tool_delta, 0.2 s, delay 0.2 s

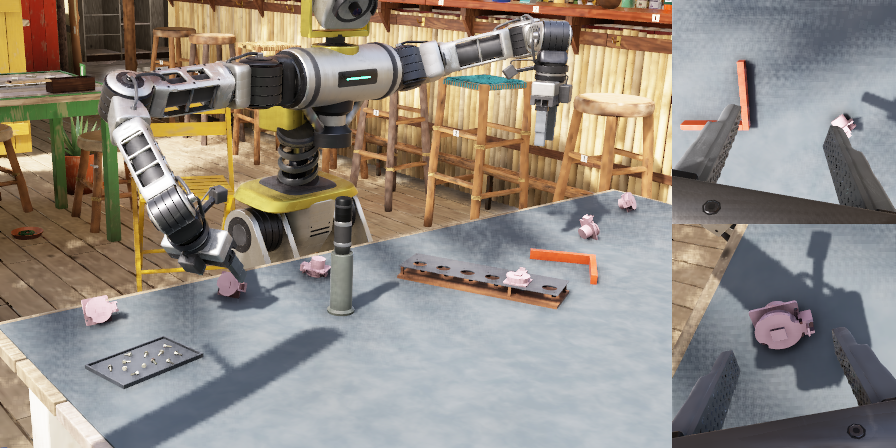R -191 527 1457, 28 71 65, 92 1 -40, 72. L 448 343 1824, 0 100 0, 46 0 89, 64. Base. Camera 589, 1 29 96, 100 -2 0

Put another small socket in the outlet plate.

R498501513 B500500500
